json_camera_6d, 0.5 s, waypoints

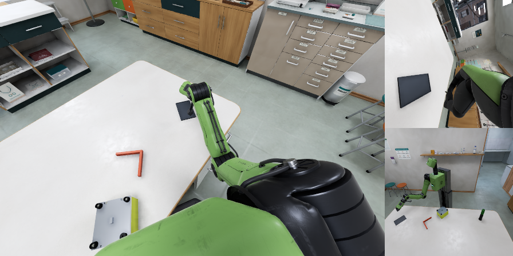R -3 -168 732, 31 5 95, -77 -57 28, 0, tips 18 40 106, 19 54 107, 6 44 69, -10 41 61. Base. Head -22 56. Camera 1435, 0 -56 -83
{"arm": {"position": [-0.003, -0.168, 0.732], "rotation": [-0.556, 0.819, 0.139, -0.772, -0.571, 0.278], "gripper": 0.000, "thumb": [0.018, 0.040, 0.106], "index": [0.019, 0.054, 0.107], "middle": [0.006, 0.044, 0.069], "ring": [-0.010, 0.041, 0.061]}, "base": [0.000, 0.000, 0.000], "head": [-0.385, 0.977]}

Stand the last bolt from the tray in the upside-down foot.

{"arm": {"position": [0.001, -0.169, 0.690], "rotation": [-0.411, 0.880, 0.239, -0.851, -0.464, 0.246], "gripper": 0.000, "thumb": [0.018, 0.040, 0.105], "index": [0.019, 0.053, 0.106], "middle": [0.006, 0.044, 0.069], "ring": [-0.010, 0.041, 0.061]}, "base": [0.000, 0.000, 0.000], "head": [-0.385, 0.975]}
